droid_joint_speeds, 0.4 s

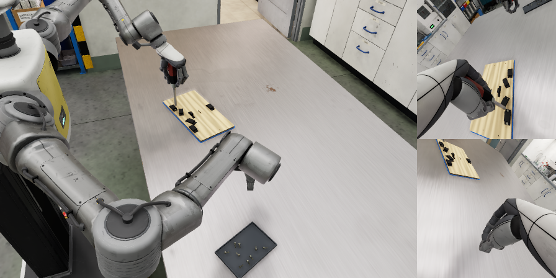R joints 58 77 -63 107 102 -46 -21, 627 -323 76, -2 2 -100, 54 84 0, 0, tips 19 45 122, 20 57 123, 7 48 69, -11 46 62. L joints 83 81 -90 142 59 -47 53, 510 181 151, -4 2 -100, -77 64 4, 19, tips 15 -31 133, 20 -68 135, 4 -66 133, -11 -46 60. Torso joints 615. Base. Camera 327 -848 794, 22 70 -67, 95 -30 0

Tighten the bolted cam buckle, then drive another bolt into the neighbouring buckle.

[0.09, -0.40, 0.18, -0.46, 0.51, -0.76, -1.25, 1.00, 0.000, 0.000, 0.000, 0.000, 0.000, 0.000, 0.000, 0.000, 0.000, 0.000, 0.000, 0.000, 0.12, -0.15, 0.06, -0.15, 0.27, -0.03, 0.03, 0.96, 0.000, 0.000, 0.002, 0.000, 0.000, 0.000, 0.000, 0.000, 0.000, 0.000, 0.000, 0.000, 0.000, 0.000, 0.000, 0.000]
